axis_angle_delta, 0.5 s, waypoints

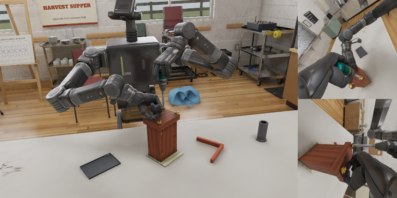R 498 52 195, 58 40 -71, -57 82 0, 0, tips 17 39 106, 19 56 107, 6 43 73, -10 41 64, -21 39 59. L 405 96 331, 2 -4 -100, -50 86 -4, 26, tips 15 -28 124, 24 -68 125, 6 -70 125, -10 -43 56, -21 -42 51. Base. Camera 1331 -71 654, -91 10 -40, 13 99 -5

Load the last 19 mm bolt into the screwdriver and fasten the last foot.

right position: 0.0 -0.1 -0.6; rotation: -0.91 0.41 0.06 0.4; thumb: 0.0 -0.1 0.1; index: 0.0 0.1 0.1; middle: 0.0 0.0 0.0; ring: 0.0 0.0 0.0; little: 0.0 0.0 0.0
left position: 0.1 0.0 0.0; rotation: -0.56 -0.83 0.02 0.1; gripper: 1.2; thumb: 0.1 -2.7 -1.0; index: -0.2 1.2 -0.3; middle: -0.1 1.5 -0.5; ring: 0.0 0.0 0.0; little: 0.0 0.0 0.0
base: 0.0 0.0 0.0
